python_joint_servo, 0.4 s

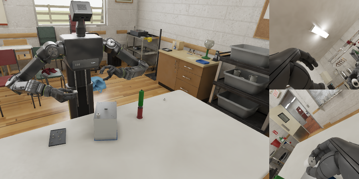R joints -2 50 2 120 104 -48 43, 444 -181 327, -10 98 -18, 98 7 -17, 13, tips 12 27 104, 20 55 105, 5 51 105, -8 36 47, -18 35 43. L joints 42 47 -53 118 -10 17 76, 450 -7 401, 24 -91 -35, -9 33 -94, 38, tips 12 -14 104, 20 -64 105, 6 -65 105, -8 -34 55, -18 -32 50. Torso joints 784. Base. Camera 1346 -381 791, -75 50 -44, 53 84 5
right.servo_j([-0.031, 0.876, 0.038, 2.093, 1.808, -0.836, 0.755])
right.gripper.move(0.013)
right.move_thumb(0.012, 0.027, 0.104)
right.move_index(0.020, 0.055, 0.105)
right.move_middle(0.005, 0.051, 0.105)
right.move_ring(-0.008, 0.036, 0.047)
right.move_little(-0.018, 0.035, 0.043)
left.servo_j([0.725, 0.818, -0.931, 2.062, -0.171, 0.305, 1.318])
left.gripper.move(0.038)
left.move_thumb(0.012, -0.014, 0.104)
left.move_index(0.020, -0.064, 0.105)
left.move_middle(0.006, -0.065, 0.105)
left.move_ring(-0.008, -0.034, 0.055)
left.move_little(-0.018, -0.032, 0.050)
torso.move(0.784)
base.move(0.000, 0.000, 0.000)

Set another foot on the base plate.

right.servo_j([0.153, 0.585, -0.155, 2.026, 1.874, -0.768, 0.705])
right.gripper.move(0.001)
right.move_thumb(0.015, 0.040, 0.100)
right.move_index(0.018, 0.045, 0.102)
right.move_middle(0.005, 0.048, 0.103)
right.move_ring(-0.008, 0.036, 0.046)
right.move_little(-0.018, 0.034, 0.043)
left.servo_j([0.724, 0.818, -0.930, 2.063, -0.170, 0.305, 1.318])
